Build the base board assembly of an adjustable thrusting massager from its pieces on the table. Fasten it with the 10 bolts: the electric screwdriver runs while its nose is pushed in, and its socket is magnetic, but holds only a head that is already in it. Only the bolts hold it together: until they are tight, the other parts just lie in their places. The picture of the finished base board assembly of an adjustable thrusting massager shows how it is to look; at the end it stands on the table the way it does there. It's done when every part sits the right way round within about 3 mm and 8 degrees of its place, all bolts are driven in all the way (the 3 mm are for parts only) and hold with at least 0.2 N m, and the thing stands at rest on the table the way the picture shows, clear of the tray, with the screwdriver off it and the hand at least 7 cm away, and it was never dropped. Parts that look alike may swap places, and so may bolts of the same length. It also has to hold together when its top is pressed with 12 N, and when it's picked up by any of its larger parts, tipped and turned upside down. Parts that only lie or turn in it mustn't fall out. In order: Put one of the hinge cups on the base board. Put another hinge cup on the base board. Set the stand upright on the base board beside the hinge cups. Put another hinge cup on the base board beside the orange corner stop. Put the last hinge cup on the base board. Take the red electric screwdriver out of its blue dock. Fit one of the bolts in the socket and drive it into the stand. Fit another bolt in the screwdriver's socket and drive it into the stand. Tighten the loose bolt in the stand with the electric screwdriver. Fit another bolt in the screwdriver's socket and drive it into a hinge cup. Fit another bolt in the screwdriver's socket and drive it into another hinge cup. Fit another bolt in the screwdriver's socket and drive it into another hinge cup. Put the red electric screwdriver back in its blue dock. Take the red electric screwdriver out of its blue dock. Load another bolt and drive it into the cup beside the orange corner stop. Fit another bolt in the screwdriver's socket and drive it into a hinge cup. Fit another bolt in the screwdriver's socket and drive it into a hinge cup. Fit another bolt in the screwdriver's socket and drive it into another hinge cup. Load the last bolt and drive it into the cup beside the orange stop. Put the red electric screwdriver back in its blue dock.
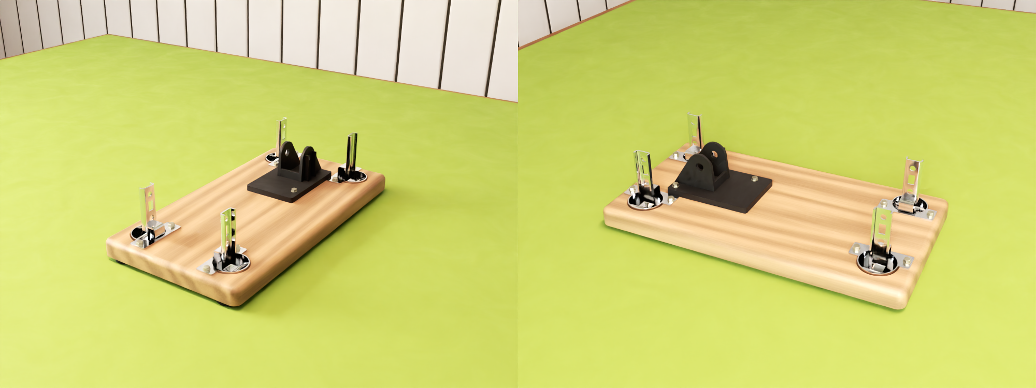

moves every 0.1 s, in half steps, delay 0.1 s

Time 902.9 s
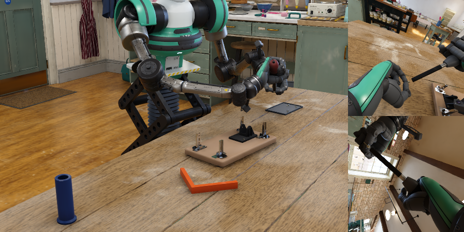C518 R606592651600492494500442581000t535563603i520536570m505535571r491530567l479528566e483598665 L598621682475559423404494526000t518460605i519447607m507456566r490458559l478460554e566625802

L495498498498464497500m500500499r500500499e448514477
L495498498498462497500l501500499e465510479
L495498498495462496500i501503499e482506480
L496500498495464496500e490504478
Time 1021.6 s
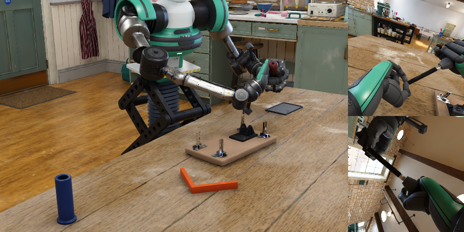C518 R606592651599487496495438578000t535563603i520537570m505535570r491531566l479529564e485586658 L597619680494559419402513517000t518459606i519446608m506455564r490458558l479459552e581618805

L497500499493480479500
L499498498495488487500
hold
hold
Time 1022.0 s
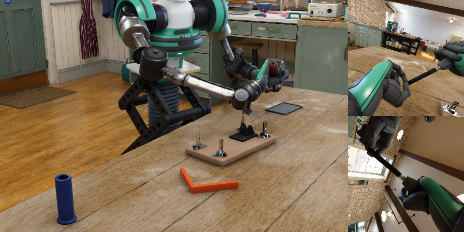C518 R606592651599487496495438578000t535563603i520537570m505535570r491531566l479529564e485586658 L598619680512554417404527504000t518459606i519446608m506455564r490458558l479459552e575622803

hold
hold
Li500503499
L498502501t501498499m500500501l500500501
L499502503i500502499m500500502r500500501
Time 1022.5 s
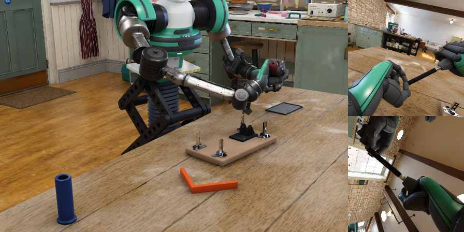C518 R606592651599487496495438578000t535563603i520537570m505535570r491531566l479529564e485586658 L598619680512554417404527503000t518459606i519446608m506455564r490458558l479459552e575622803

L501504506m500501503r500501502l500500502
L502506508m500501503r500501502l501501502
R500498500 L503508510t500499500r500501502l501501502
Rr499510486 L501508511m500500502r500500502l500501502
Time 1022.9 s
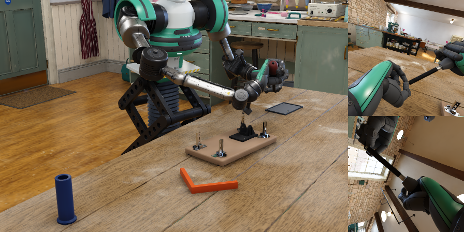C518 R606592651599487496495438578000t535563603i520537570m505535569r491531566l479529564e485586658 L598620681512554417404527503000t518459606i519446608m506456567r490459560l479460554e575622804

L501508511i500501499m500500502r500500502l500500502
L503506510m500500502
L501504506r500500501
Lm500500501
